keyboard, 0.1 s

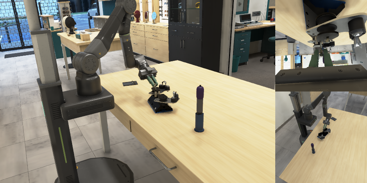R 72 491 1424, 38 49 -78, 90 0 44, 13. Base. Camera 619, -2 35 94, 100 7 0

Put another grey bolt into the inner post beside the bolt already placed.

> f1 x13
